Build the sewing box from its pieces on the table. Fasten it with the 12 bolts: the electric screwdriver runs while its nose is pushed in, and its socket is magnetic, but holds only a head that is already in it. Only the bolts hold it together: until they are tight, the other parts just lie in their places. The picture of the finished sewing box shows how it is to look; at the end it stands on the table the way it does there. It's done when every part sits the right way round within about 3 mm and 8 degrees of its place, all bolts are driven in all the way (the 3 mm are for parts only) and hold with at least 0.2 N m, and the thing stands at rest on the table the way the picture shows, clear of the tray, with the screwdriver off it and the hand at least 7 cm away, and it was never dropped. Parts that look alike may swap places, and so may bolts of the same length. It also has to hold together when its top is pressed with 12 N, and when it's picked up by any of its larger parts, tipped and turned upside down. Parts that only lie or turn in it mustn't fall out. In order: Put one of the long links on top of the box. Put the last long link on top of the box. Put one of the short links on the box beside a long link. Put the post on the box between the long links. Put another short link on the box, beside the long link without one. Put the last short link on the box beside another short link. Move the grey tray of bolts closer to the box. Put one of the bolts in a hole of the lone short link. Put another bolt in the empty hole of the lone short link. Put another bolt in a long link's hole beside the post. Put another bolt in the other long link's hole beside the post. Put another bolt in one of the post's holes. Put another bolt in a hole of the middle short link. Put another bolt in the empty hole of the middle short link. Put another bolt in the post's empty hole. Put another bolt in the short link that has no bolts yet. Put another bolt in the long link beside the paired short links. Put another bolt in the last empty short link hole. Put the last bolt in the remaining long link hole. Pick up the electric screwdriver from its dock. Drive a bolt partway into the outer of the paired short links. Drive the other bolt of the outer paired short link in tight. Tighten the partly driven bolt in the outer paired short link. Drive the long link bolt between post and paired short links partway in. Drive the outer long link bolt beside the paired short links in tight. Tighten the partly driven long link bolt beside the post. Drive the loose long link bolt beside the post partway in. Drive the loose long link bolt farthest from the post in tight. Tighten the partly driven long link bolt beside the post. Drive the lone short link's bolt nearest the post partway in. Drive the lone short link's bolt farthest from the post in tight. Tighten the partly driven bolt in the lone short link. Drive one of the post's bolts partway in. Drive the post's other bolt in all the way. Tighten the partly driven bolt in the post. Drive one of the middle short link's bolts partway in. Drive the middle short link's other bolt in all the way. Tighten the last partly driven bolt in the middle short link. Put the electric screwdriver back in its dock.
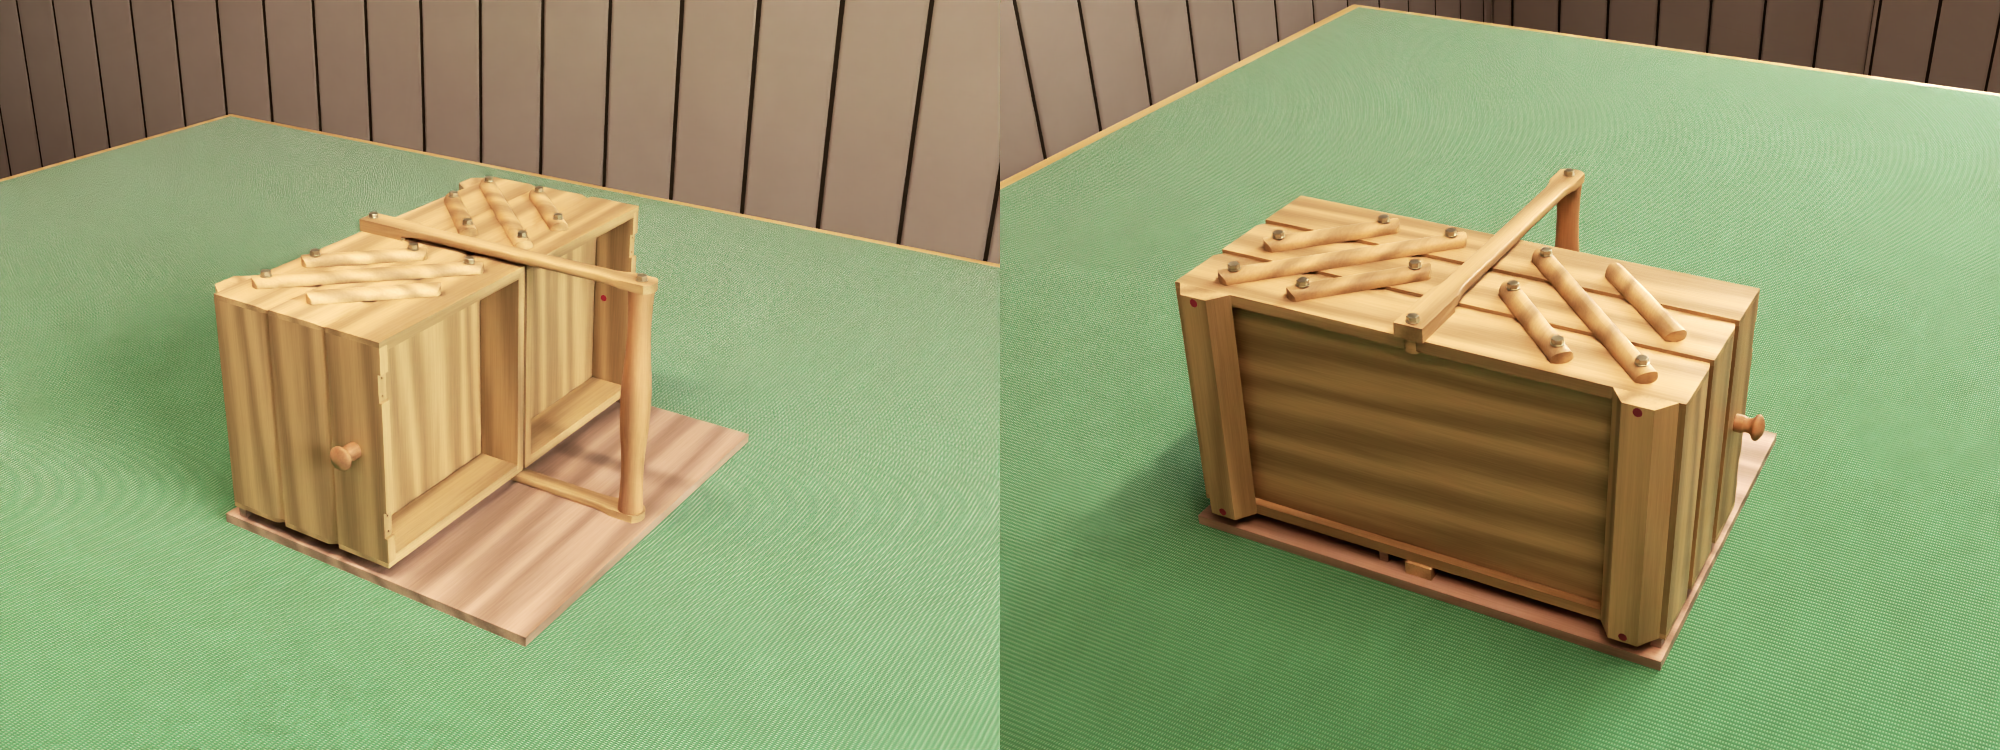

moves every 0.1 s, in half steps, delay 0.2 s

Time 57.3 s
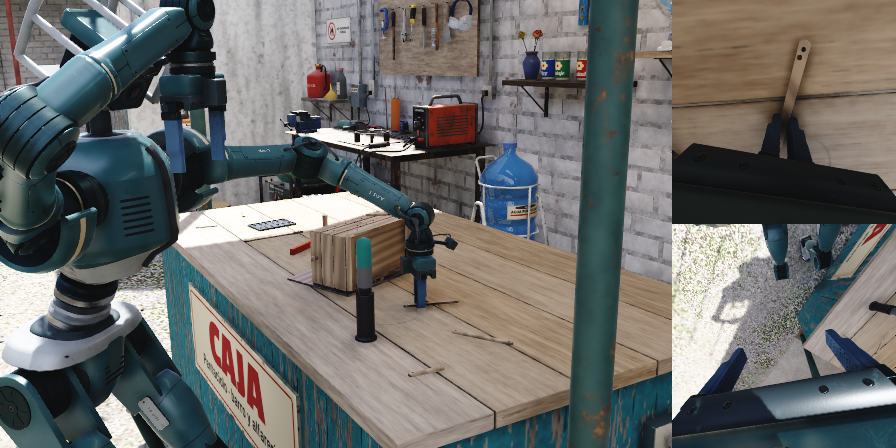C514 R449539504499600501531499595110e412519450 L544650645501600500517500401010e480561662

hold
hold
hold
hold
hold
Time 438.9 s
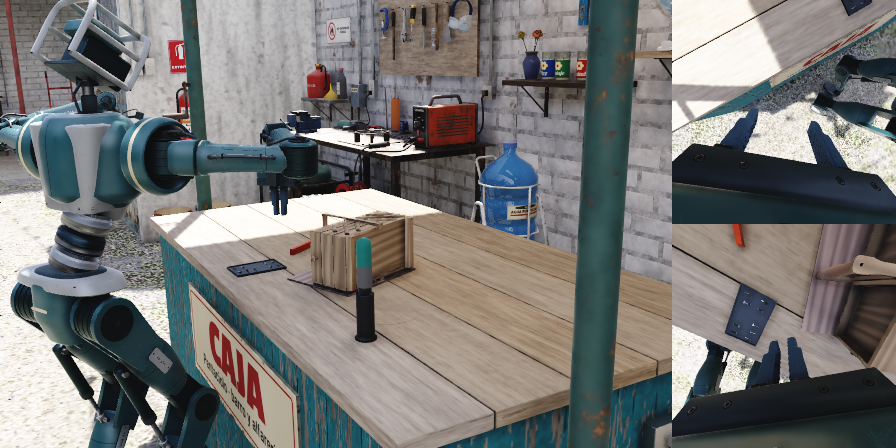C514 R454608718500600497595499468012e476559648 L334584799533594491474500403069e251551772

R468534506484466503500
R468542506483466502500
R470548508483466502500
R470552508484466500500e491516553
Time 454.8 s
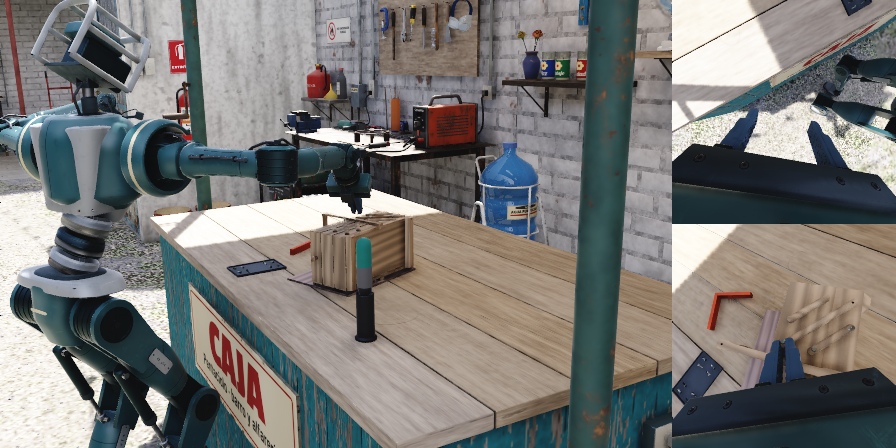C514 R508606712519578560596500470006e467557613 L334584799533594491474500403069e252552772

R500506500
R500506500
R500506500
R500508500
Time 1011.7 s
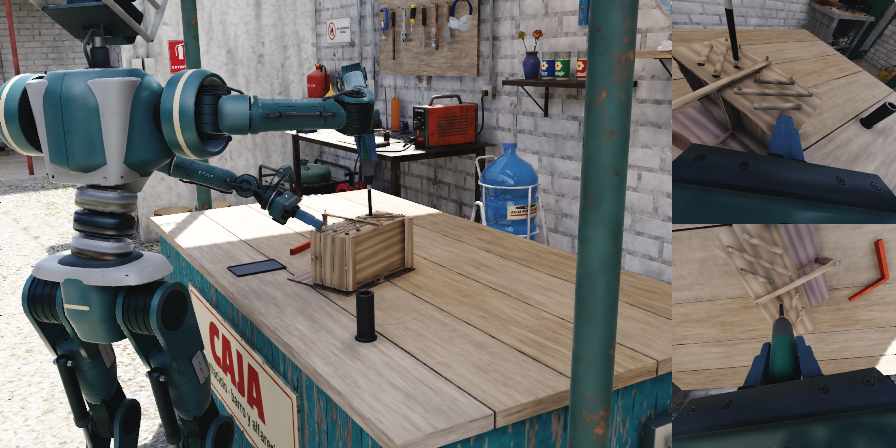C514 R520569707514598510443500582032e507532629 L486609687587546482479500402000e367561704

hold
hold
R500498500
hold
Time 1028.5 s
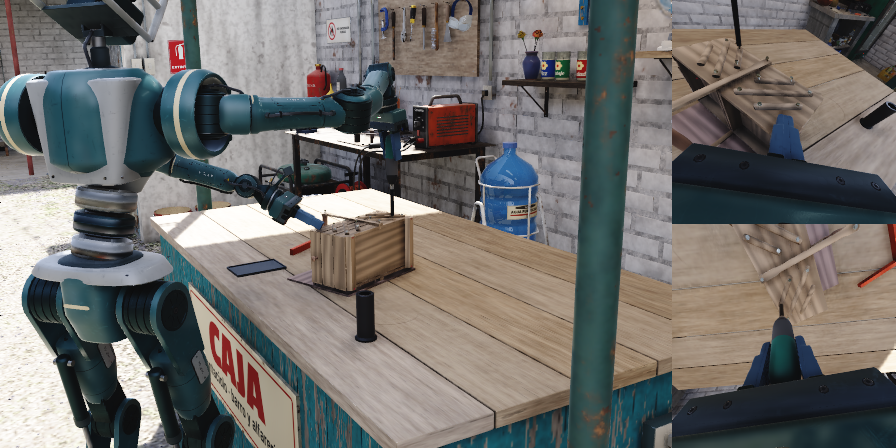C514 R536569708513599510443499582032e506532632 L486609687587546482479500402000e367561704

R503502497
hold
R503500500
R501500504
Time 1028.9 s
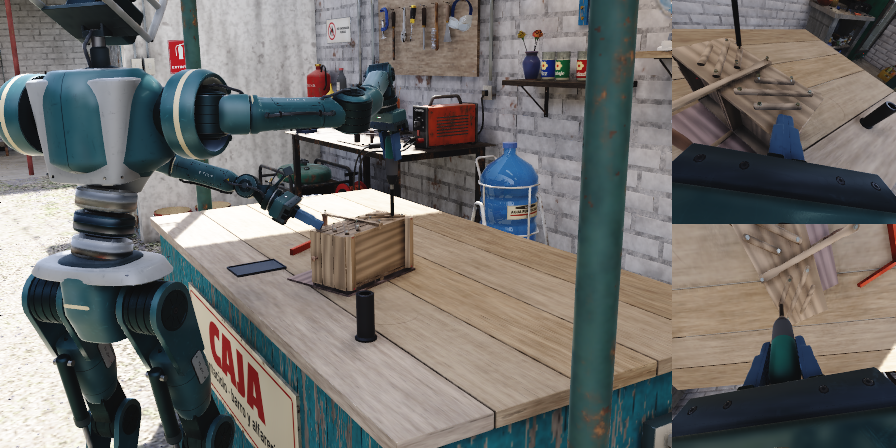C514 R536569707513599510443499582032e506532632 L486609687587546482479500402000e367561704

hold
R497500503
R496500501
R494500500
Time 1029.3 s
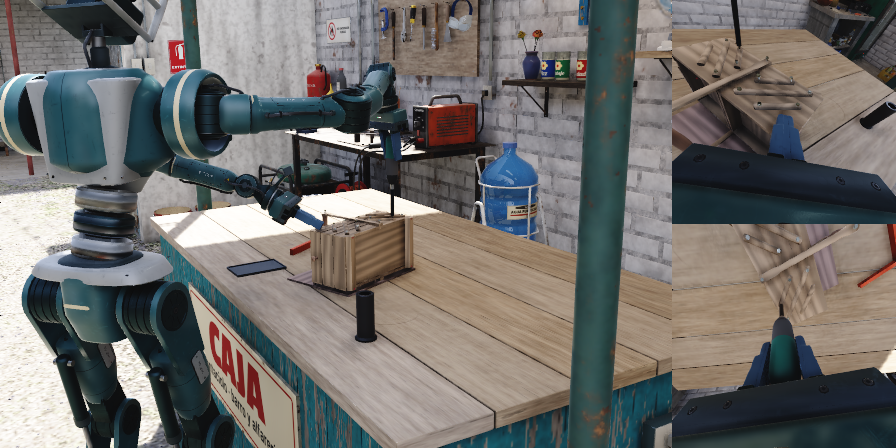C514 R536569708513599509443500582032e506532633 L486609687587546482479500402000e367561704

R496500498
R499500496
R502500496
R503500497
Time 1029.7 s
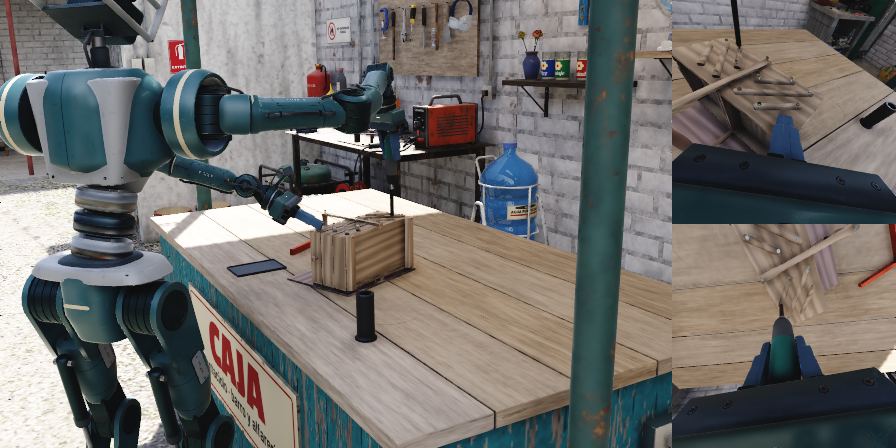C514 R535569708514599510443500582032e506532632 L486609687587546482479500402000e367561704

R501500502
hold
R500500503
hold
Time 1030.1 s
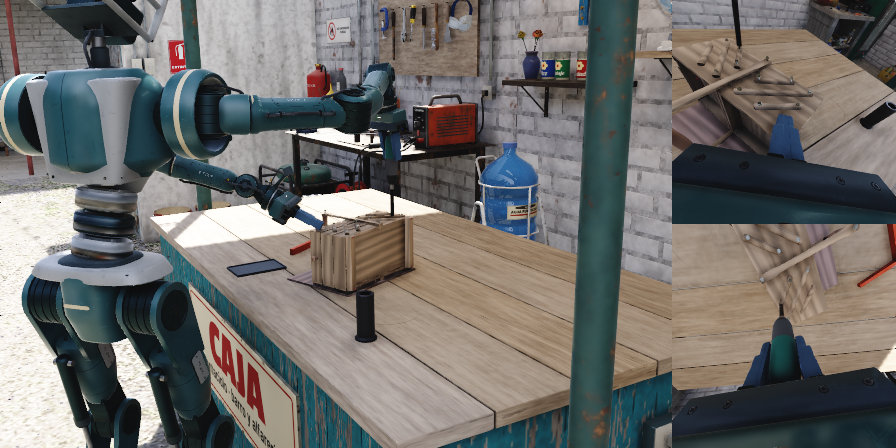C514 R536569707513599510443499582032e506532632 L486609687587546482479500402000e367561704

hold
hold
hold
hold
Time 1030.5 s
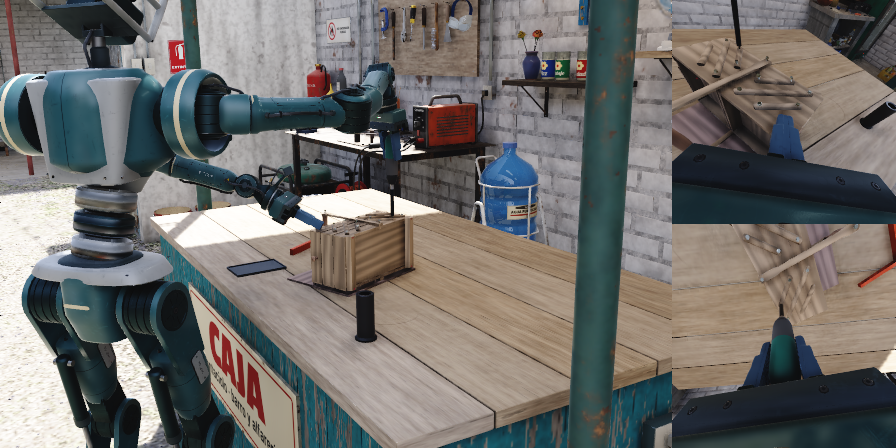C514 R536569708513599510443500582032e506532632 L486609687587546482479500402000e367561704

hold
hold
hold
hold
hold
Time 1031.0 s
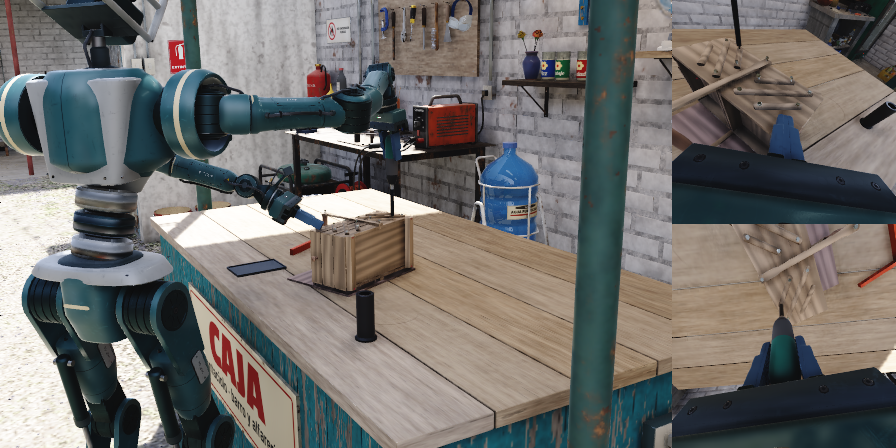C514 R536569708513599510443500582032e506532632 L486609687587546482479500402000e367561704

hold
hold
hold
R500502500
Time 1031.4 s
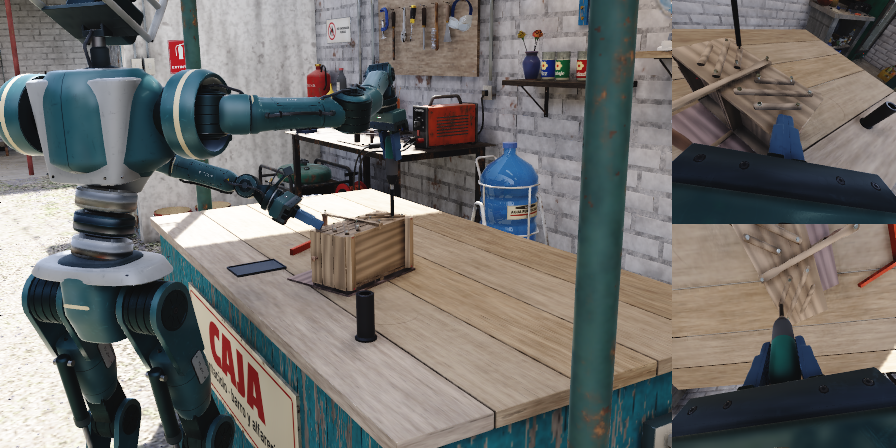C514 R536569708513599510443499582032e506532632 L486609687587546482479500402000e367561704

R500506500
R500508500
R500512500
R500514500
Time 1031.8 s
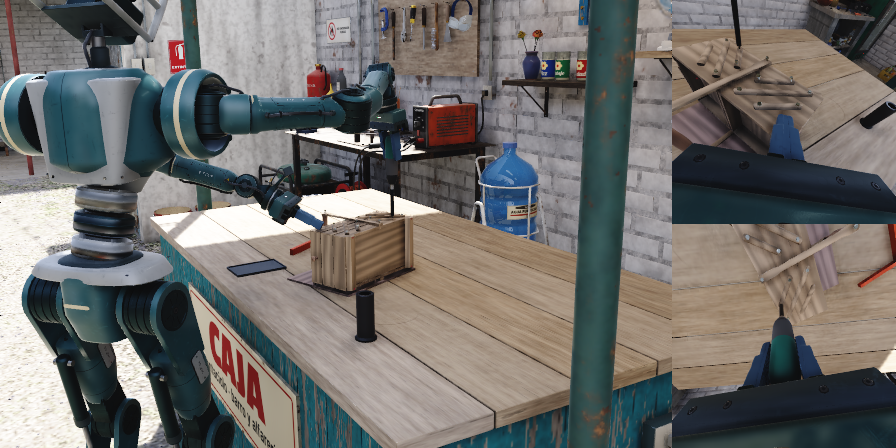C514 R536570708513599510443499582032e506532632 L486609687587546482479500402000e367561704

R500514500
hold
hold
hold
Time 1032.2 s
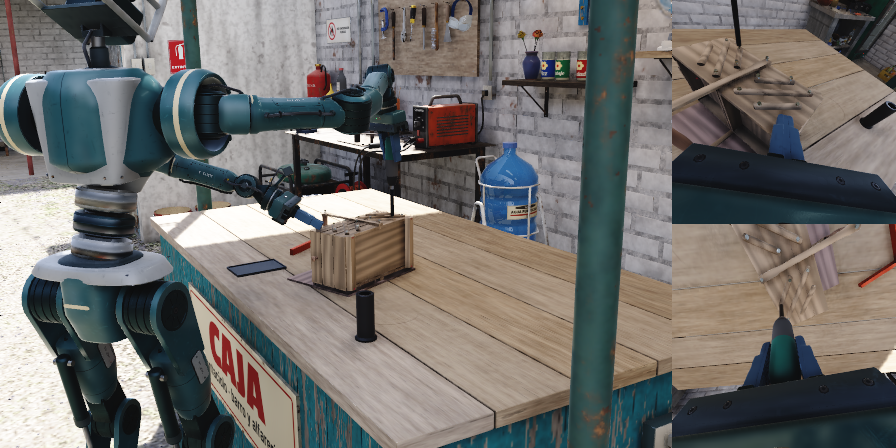C514 R536570707513599510443499582032e506532632 L486609687587546482479500402000e367561704

R501512502
hold
hold
hold
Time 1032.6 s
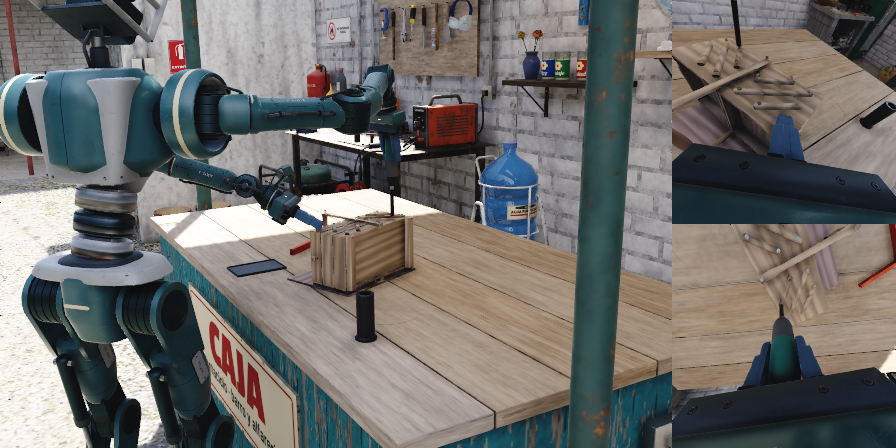C514 R536571708513599510443499582032e506532632 L486609687587546482479500402000e367561704

hold
hold
R500510500
hold
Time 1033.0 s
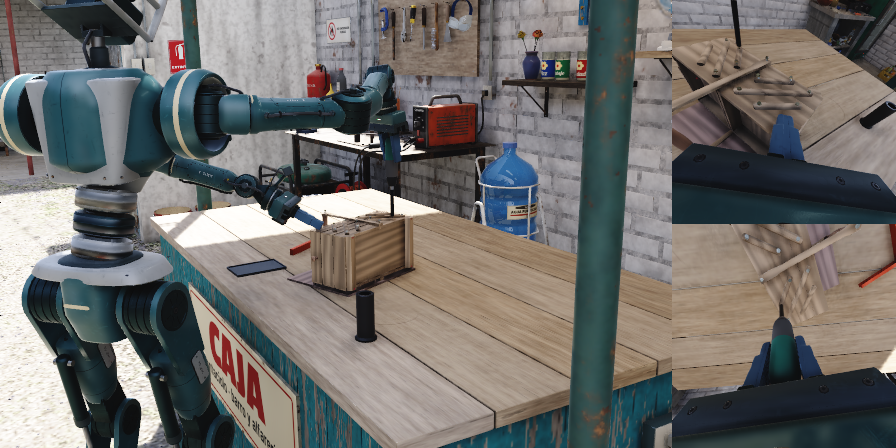C514 R536571708513599510443500582032e506532632 L486609687587546482479500402000e367561704

R500512500
hold
hold
hold
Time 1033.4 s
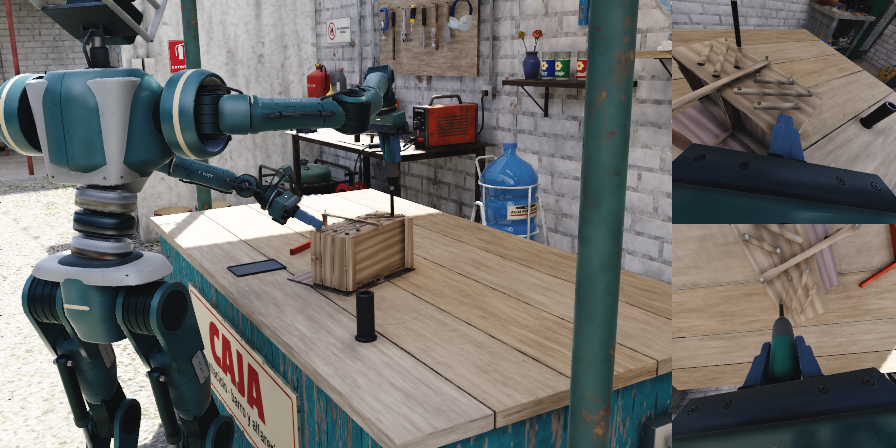C514 R535571707513599510443499582032e506532632 L486609687587546482479500402000e367561704

R500512500
hold
hold
R501512502
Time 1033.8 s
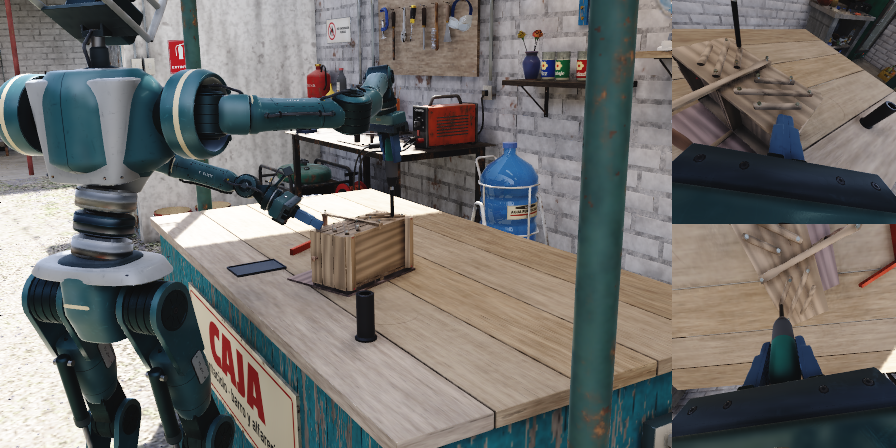C514 R535571707513599510443499582032e506532632 L486609687587546482479500402000e367561704

hold
hold
hold
hold
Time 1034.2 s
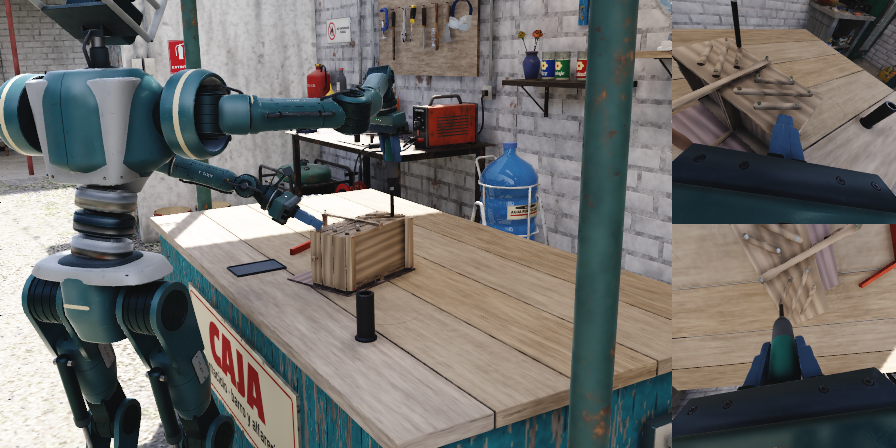C514 R536571708513599510443499582032e506532632 L486609687587546482479500402000e367561704

hold
hold
hold
hold
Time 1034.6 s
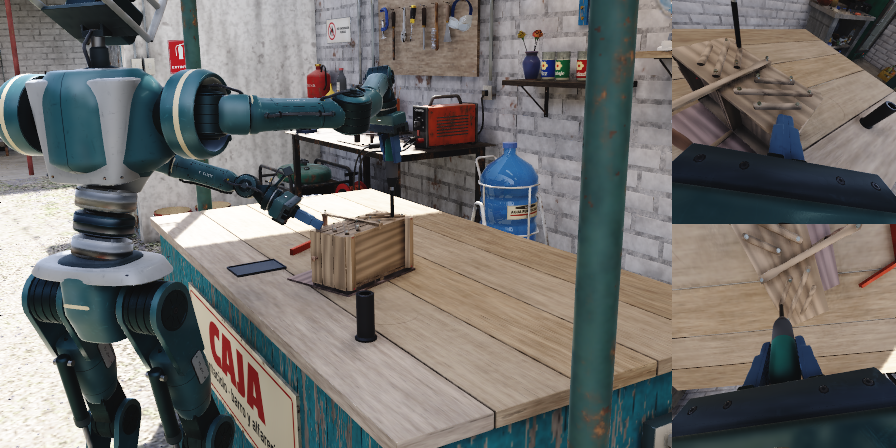C514 R536571708513599510443499582032e506532632 L486609687587546482479500402000e367561704

hold
R500512500
hold
hold
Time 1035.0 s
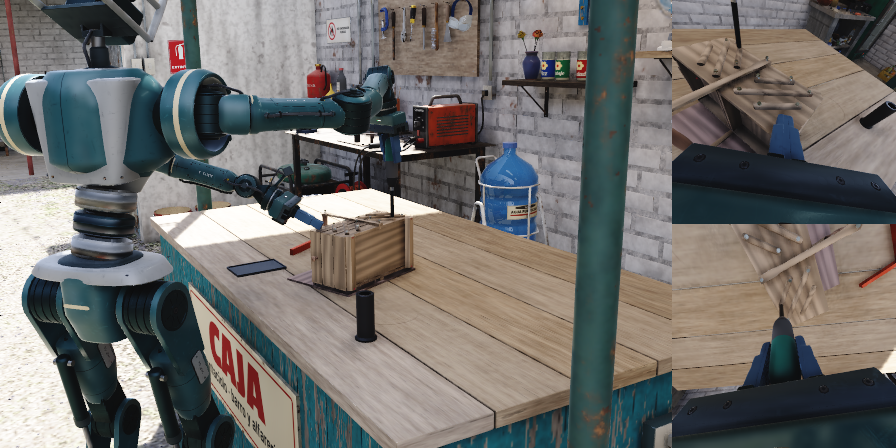C514 R536571708513599510443500582032e506532632 L486609687587546482479500402000e367561704

hold
hold
hold
hold
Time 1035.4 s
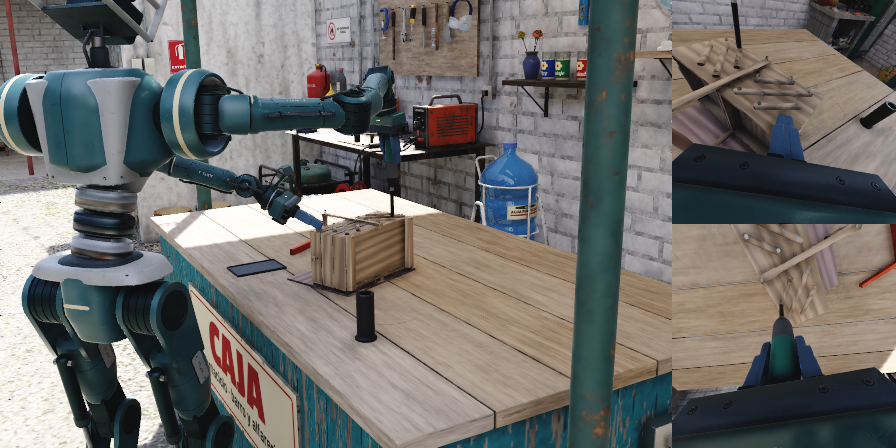C514 R536571707513599510443499582032e506532632 L486609687587546482479500402000e367561704

hold
hold
R501512502
hold
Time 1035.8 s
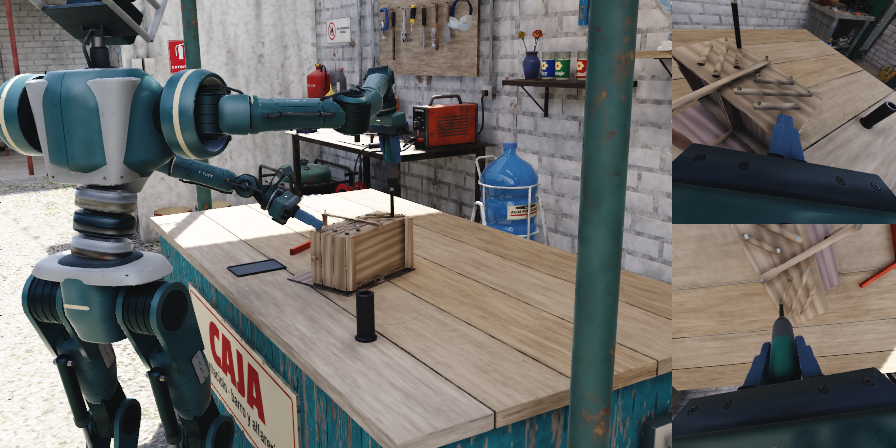C514 R536571707513599510443499582032e506532632 L486609687587546482479500402000e367561704

hold
hold
hold
hold
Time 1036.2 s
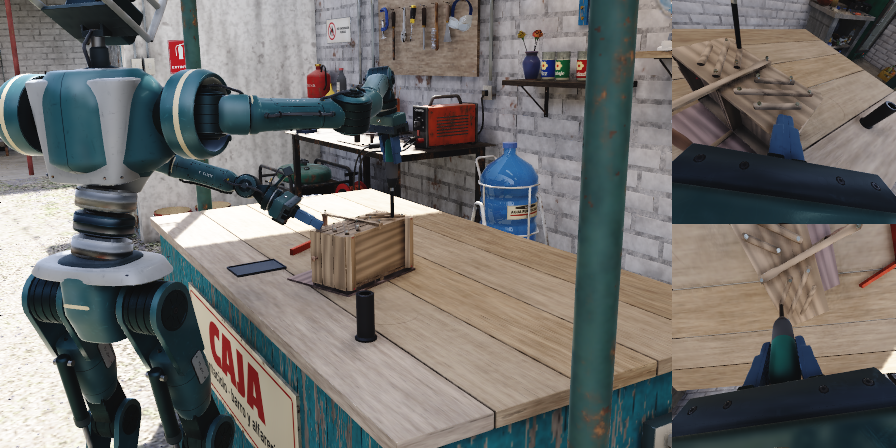C514 R536572708513599510443499582032e506532632 L486609687587546482479500402000e367561704

hold
hold
hold
hold
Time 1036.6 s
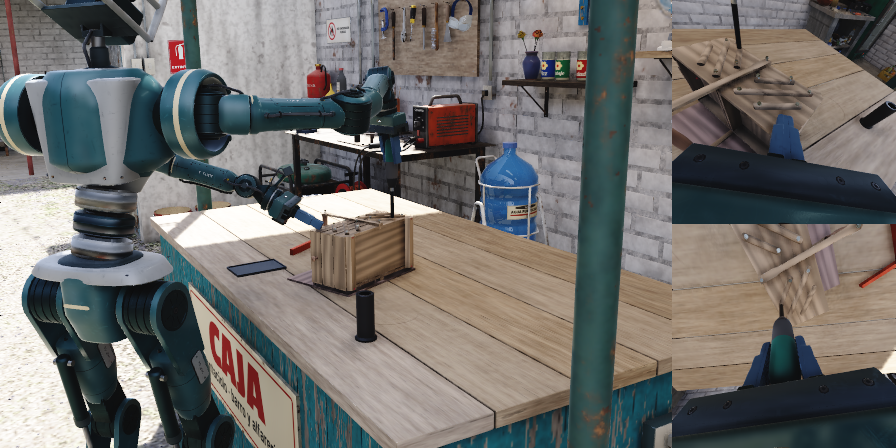C514 R536572708513599510443499582032e506532632 L486609687587546482479500402000e367561704

hold
hold
hold
R501512502
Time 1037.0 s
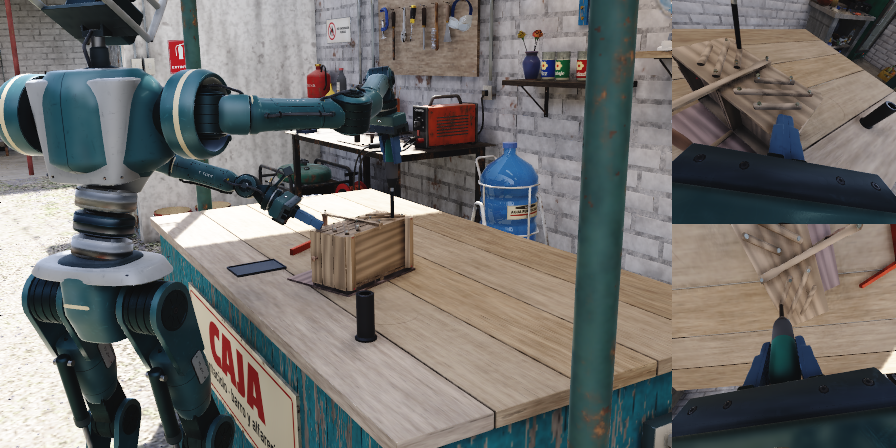C514 R536572708513599510443499582032e506532632 L486609687587546482479500402000e367561704

hold
hold
hold
hold
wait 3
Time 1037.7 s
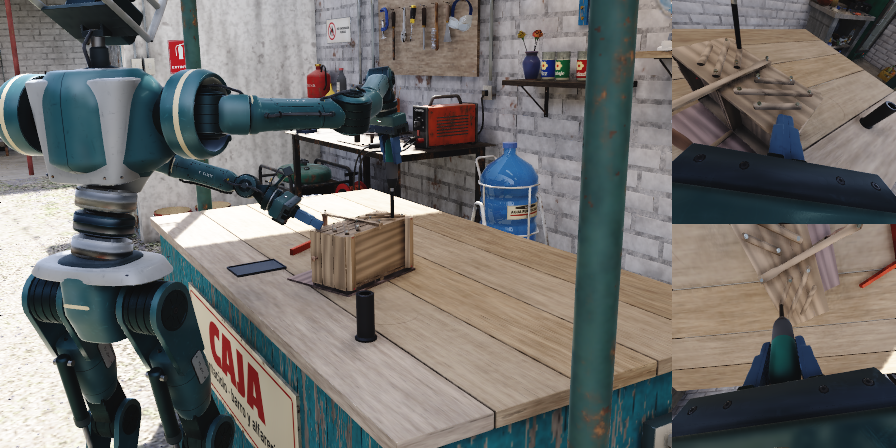C514 R536572708513599510443499582032e506533632 L486609687587546482479500402000e367561704

hold
hold
hold
hold
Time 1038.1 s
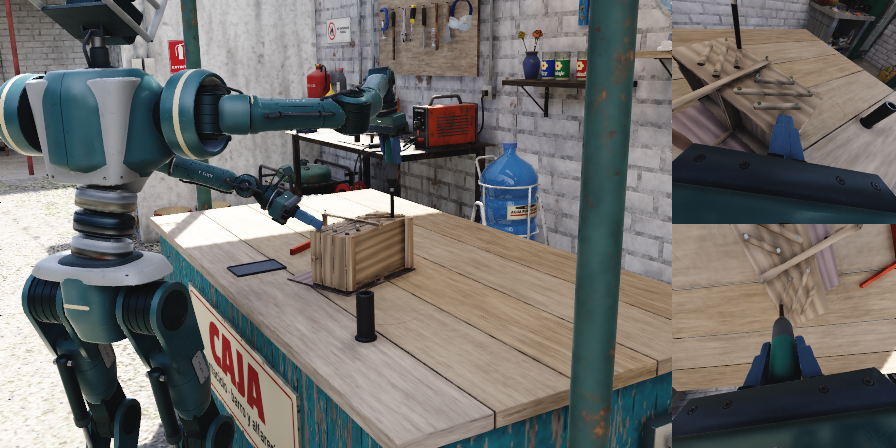C514 R536572708513599510443499582032e506533632 L486609687587546482479500402000e367561704

hold
hold
R500512500
R500514500
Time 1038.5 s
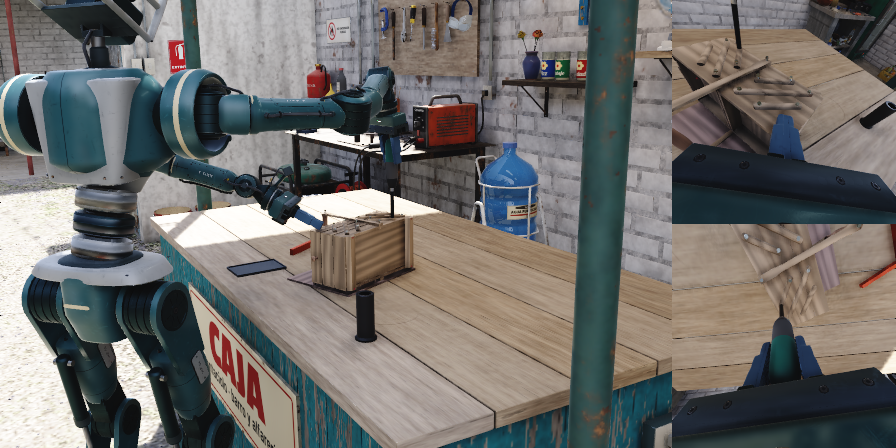C514 R536572708513599510443499582032e506533632 L486609687587546482479500402000e367561704

hold
hold
hold
hold
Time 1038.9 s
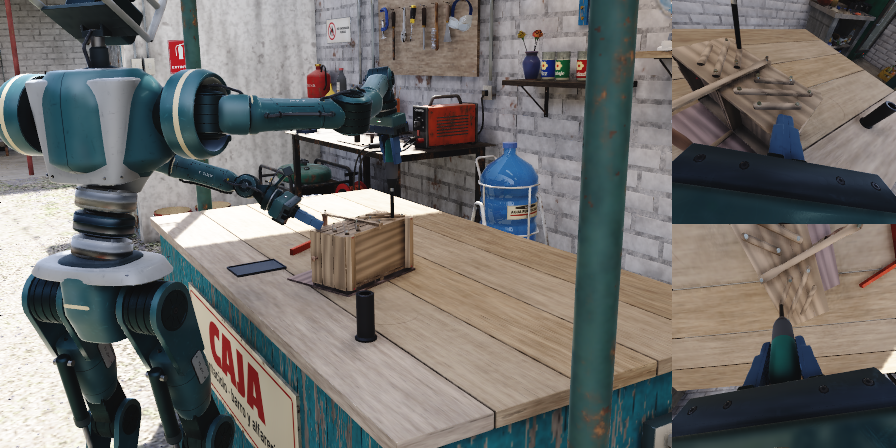C514 R536572707513599510443499582032e506533632 L486609687587546482479500402000e367561704

hold
hold
hold
hold
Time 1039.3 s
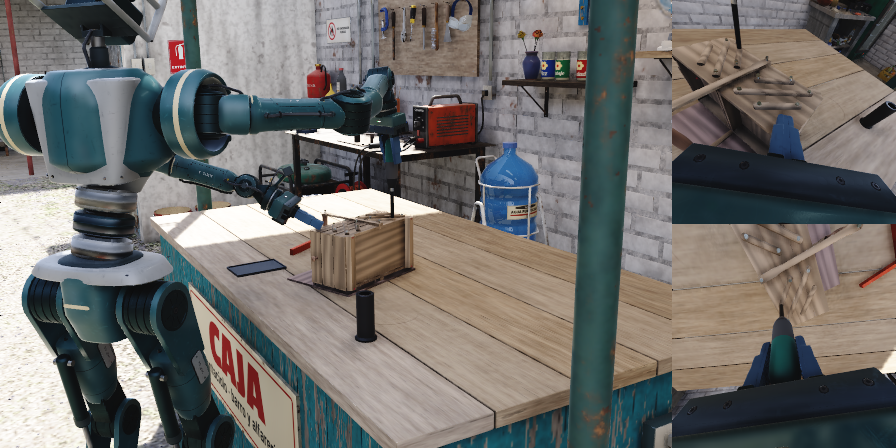C514 R536572707513599510443499582032e506533632 L486609687587546482479500402000e367561704

hold
hold
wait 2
R501498502
R501468502
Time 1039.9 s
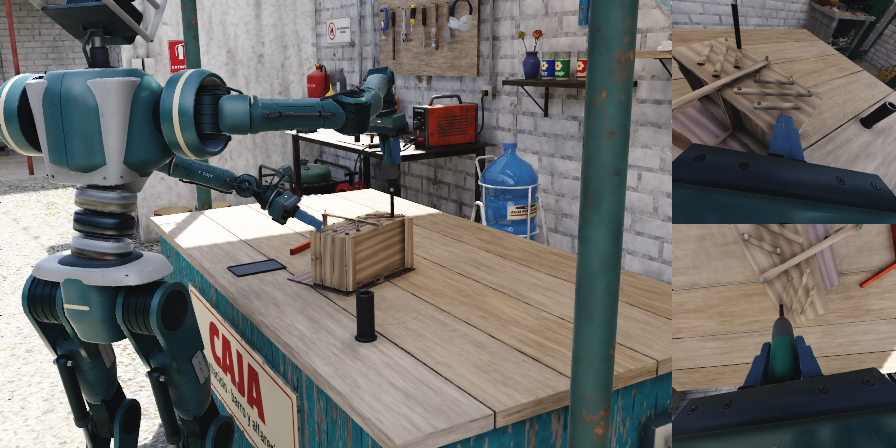C514 R536572707513599510443499582032e506533632 L486609687587546482479500402000e367561704

R500456500
R497458500
R483476499
R463490500
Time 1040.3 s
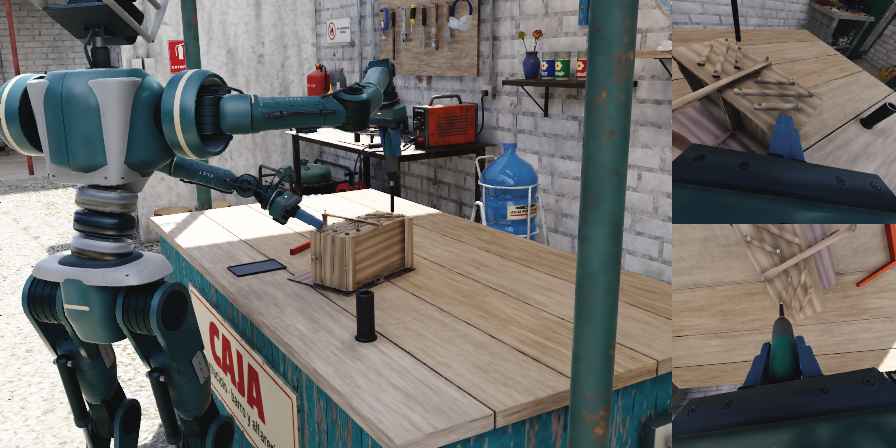C514 R535565707513599509443499582032e506530633 L486609687587546482479500402000e367561704

R449500499
R445504498
R453504498
R467502499
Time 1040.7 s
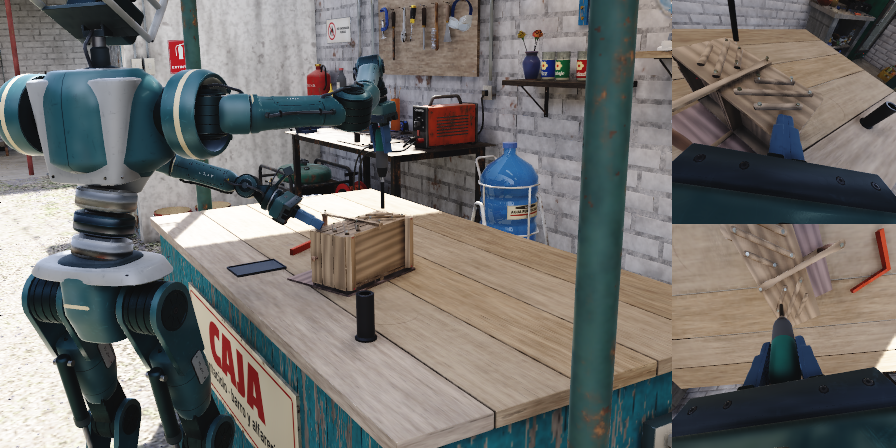C514 R526565707513599510443500582032e507531631 L486609687587546482479500402000e367561704

R482500500
hold
hold
hold
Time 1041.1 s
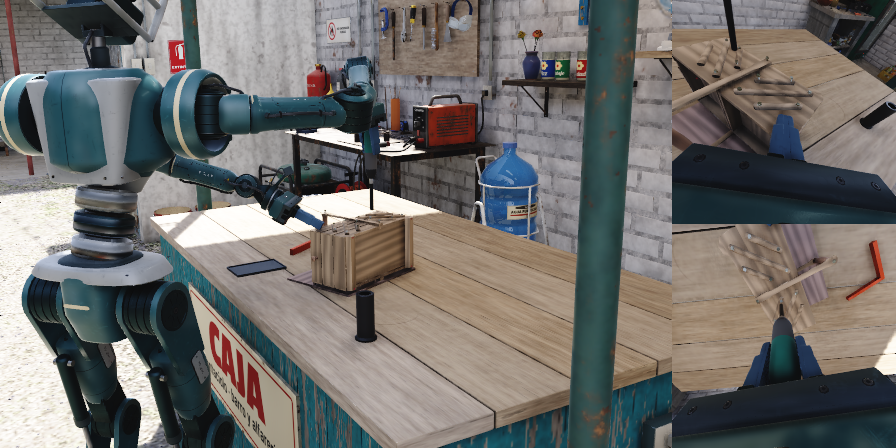C514 R522565707513599509443499582032e507531630 L486609687587546482479500402000e367561704

hold
hold
hold
hold
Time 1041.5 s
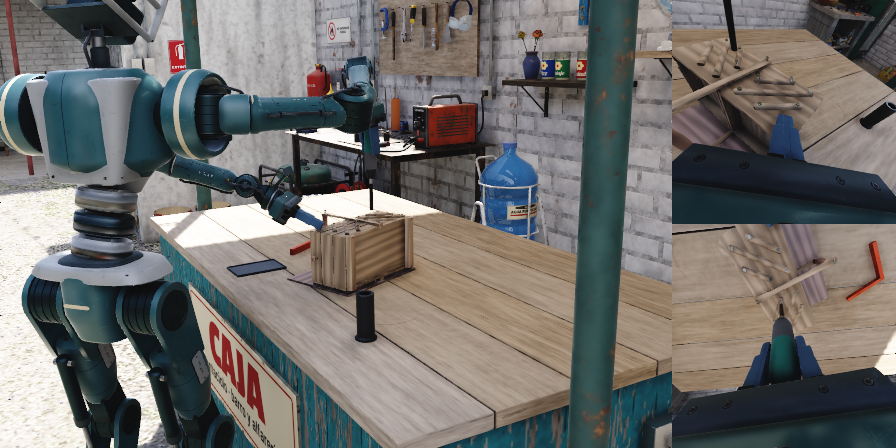C514 R522565707513599509443499582032e507531630 L486609687587546482479500402000e367561704

hold
hold
hold
hold
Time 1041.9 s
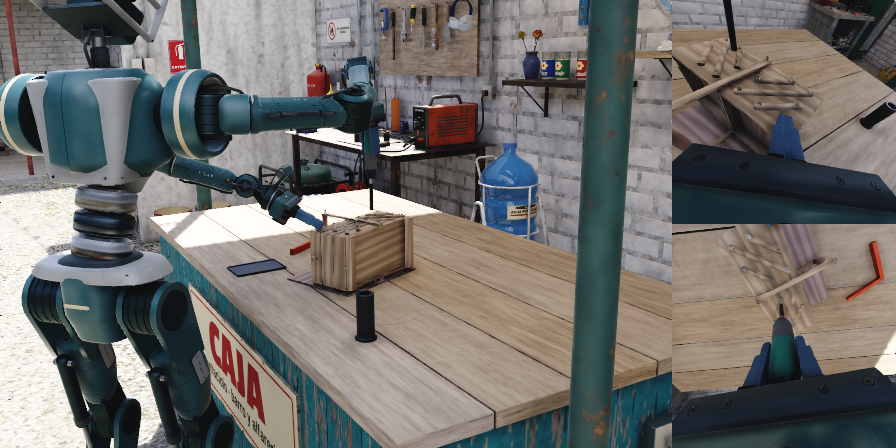C514 R522565707513599509443499582032e507531630 L486609687587546482479500402000e367561704

hold
hold
hold
hold
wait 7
